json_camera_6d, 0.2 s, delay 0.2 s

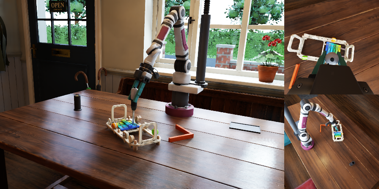R -44 20 1171, -41 91 -2, -57 -23 79, 35. Camera 471, 3 -97 -24
{"arm": {"position": [-0.044, 0.020, 1.171], "rotation": [-0.715, -0.334, -0.614, -0.569, -0.232, 0.789], "gripper": 0.035}}

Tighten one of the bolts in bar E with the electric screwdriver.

{"arm": {"position": [-0.044, 0.024, 1.172], "rotation": [-0.714, -0.335, -0.615, -0.571, -0.230, 0.788], "gripper": 0.001}}
